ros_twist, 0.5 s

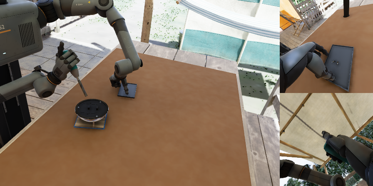R 394 87 1054, 19 90 39, 59 -42 69, 0, tips 71 93 78, 24 42 92, 6 32 80, -12 33 78. L 492 326 784, 17 21 -96, 92 -38 8, 50, tips 17 2 124, 27 -86 127, 6 -44 73, -13 -41 65. Base. Camera 1050 -609 1478, -36 76 -55, 87 48 10

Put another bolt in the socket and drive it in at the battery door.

right_twist: {linear: {x: 0.000, y: 0.000, z: 0.000}, angular: {x: 0.00, y: 0.00, z: 0.00}}
right_gripper: {position: 0.000}
right_thumb: {thumb_x: 0.000, thumb_y: 0.000, thumb_z: 0.000}
right_index: {index_x: 0.000, index_y: 0.000, index_z: 0.000}
right_middle: {middle_x: 0.000, middle_y: 0.000, middle_z: 0.000}
right_ring: {ring_x: 0.000, ring_y: 0.000, ring_z: 0.000}
left_twist: {linear: {x: -0.001, y: 0.001, z: 0.000}, angular: {x: 0.00, y: 0.00, z: 0.00}}
left_gripper: {position: 0.059}
left_thumb: {thumb_x: 0.000, thumb_y: 0.002, thumb_z: -0.001}
left_index: {index_x: -0.002, index_y: 0.011, index_z: 0.001}
left_middle: {middle_x: 0.000, middle_y: 0.000, middle_z: 0.000}
left_ring: {ring_x: 0.000, ring_y: 0.000, ring_z: 0.000}
cmd_vel: {linear: {x: 0.000, y: 0.000}, angular: {z: 0.003}}
